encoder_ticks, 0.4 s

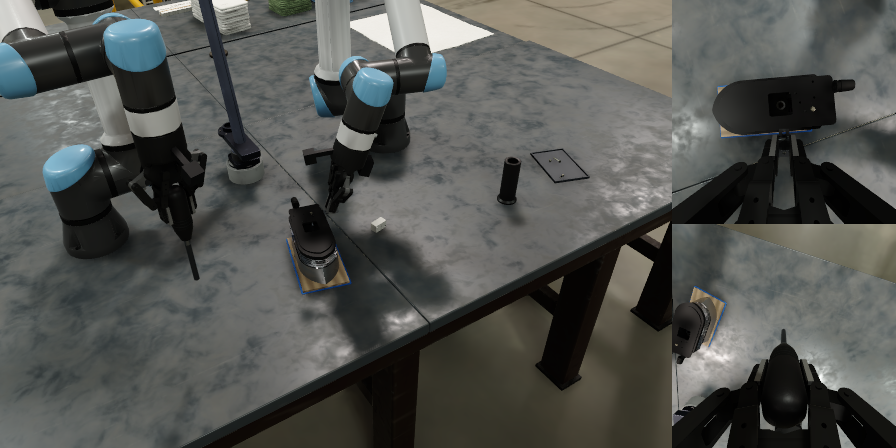R joints 1 -7 101 94 90 -14, 500 -280 317, 0 -1 -100, 26 -97 1, 35. L joints 21 4 123 127 70 91, 401 60 130, -11 -32 -94, -94 34 -1, 12. Camera 1306 -400 865, -70 36 -62, 49 87 -5
2058,1973,3195,3120,3077,1888,35,2284,2092,3444,3496,2847,3086,12

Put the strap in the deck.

2059,1971,3195,3122,3078,1889,0,2379,2056,3461,3526,2852,3236,0
